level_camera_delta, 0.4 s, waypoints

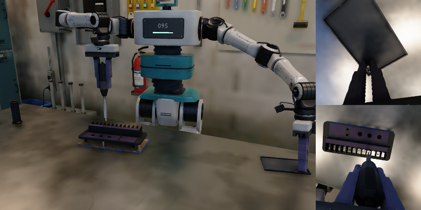R -224 254 1109, 0 100 0, -97 0 25, 33. L 495 475 827, 3 99 -15, 61 10 78, 11. Base. Camera 495, 0 29 96, 100 0 0

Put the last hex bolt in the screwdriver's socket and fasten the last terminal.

R500498500500500500467 L500498500500500500490 B500500500
